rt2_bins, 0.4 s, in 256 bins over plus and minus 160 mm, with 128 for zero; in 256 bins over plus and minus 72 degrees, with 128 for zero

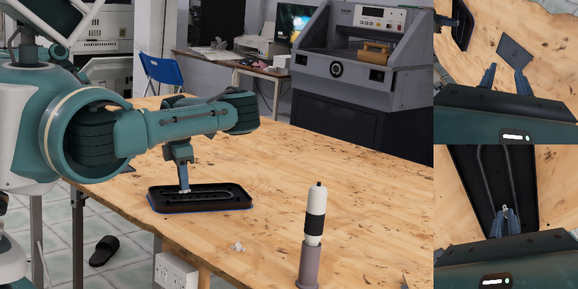R 445 -10 50, 15 -6 -99, -43 -90 -1, 9. L 397 403 151, 20 -56 -80, -6 81 -58, 40. Base. Camera -483 -1133 592, 65 71 -28, 75 -66 6

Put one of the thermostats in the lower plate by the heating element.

0 128 128 127 128 128 128 255 128 200 106 151 131 114 163 128 128 128
